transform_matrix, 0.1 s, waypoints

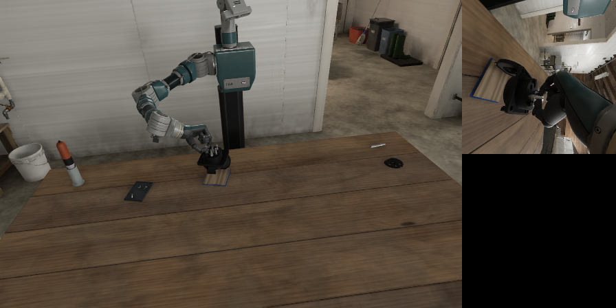R 577 -157 162, 36 58 -73, -82 57 5, 0, tips 18 37 106, 19 57 107, 6 45 63, -10 43 56, -22 42 51. Base. Camera 1514 -135 761, -83 6 -56, 11 99 -6
matrix: -0.445 -0.821 0.359 0.577 -0.578 0.569 0.585 -0.157 -0.684 0.053 -0.728 0.162; gripper: 0.000; thumb: 0.018 0.037 0.106; index: 0.019 0.057 0.107; middle: 0.006 0.045 0.063; ring: -0.010 0.043 0.056; little: -0.022 0.042 0.051
base: 0.000 0.000 0.000

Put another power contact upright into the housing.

matrix: -0.456 -0.820 0.346 0.577 -0.630 0.572 0.525 -0.158 -0.629 0.022 -0.777 0.157; thumb: 0.019 0.042 0.103; index: 0.019 0.053 0.104; little: -0.022 0.042 0.052
base: 0.000 -0.001 0.000
